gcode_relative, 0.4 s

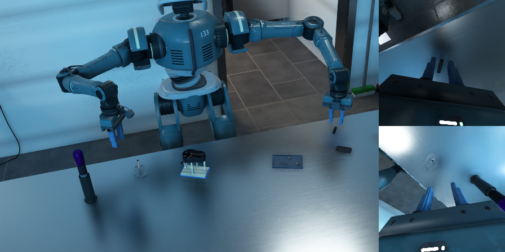R 442 -357 173, 0 0 -100, 88 -47 1, 44. L 392 531 37, -1 0 -100, 58 82 -1, 30. Base. Camera 1921 -258 1130, -84 10 -54, 18 98 -10

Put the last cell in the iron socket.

T2 G91 G1 X27.2 Y-19.6 Z-9.0 A4.8 B6.2 C0.7 S22.5
